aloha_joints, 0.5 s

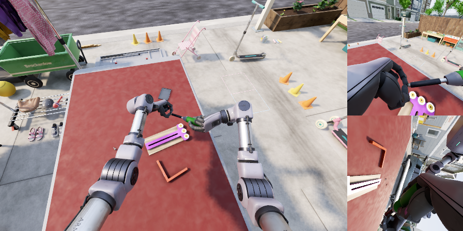R joints 35 7 70 81 -103 -152, 589 -99 995, 50 77 -40, -83 56 3, 23, tips 15 26 124, 22 65 125, 5 64 125, -12 43 56, -28 40 51. L joints 48 -9 43 35 -65 -5, 671 16 932, -26 -58 -77, -95 30 9, 0, tips 15 -39 108, 21 -51 109, 5 -45 63, -12 -42 56, -28 -41 51. Torso joints 528. Base. Head 0 58. Camera 229 0 1627, 53 0 -85, 0 -100 0
[0.833, -0.165, 0.758, 0.614, -1.138, -0.082, 0.00, 0.015, -0.039, 0.108, 0.021, -0.051, 0.109, 0.005, -0.045, 0.063, -0.012, -0.042, 0.056, -0.028, -0.041, 0.051, 0.615, 0.131, 1.222, 1.414, -1.792, -2.646, 0.24, 0.015, 0.026, 0.124, 0.022, 0.065, 0.125, 0.005, 0.064, 0.125, -0.012, 0.043, 0.056, -0.028, 0.040, 0.051, 0.528, 0.000, 0.000, 0.000, -0.001, 1.012]

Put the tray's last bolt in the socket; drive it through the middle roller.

[0.834, -0.166, 0.757, 0.613, -1.137, -0.082, 0.00, 0.018, -0.047, 0.105, 0.020, -0.041, 0.102, 0.005, -0.045, 0.063, -0.012, -0.043, 0.057, -0.028, -0.041, 0.051, 0.541, 0.095, 1.434, 1.361, -1.698, -2.240, 0.09, 0.017, 0.056, 0.113, 0.021, 0.048, 0.120, 0.005, 0.049, 0.119, -0.012, 0.042, 0.056, -0.027, 0.039, 0.052, 0.528, 0.000, 0.000, 0.000, 0.001, 1.012]
